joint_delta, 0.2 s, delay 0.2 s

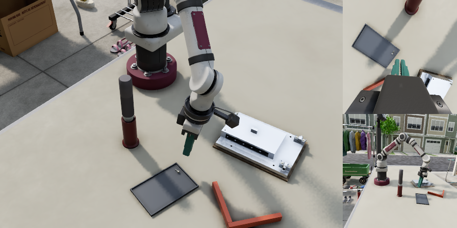R joints 33 43 90 -23 63 115, 341 -247 76, -15 0 -99, -31 95 5, 4. Camera 716 -785 821, -45 57 -69, 77 63 1

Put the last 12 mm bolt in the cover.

R548511555595341711503
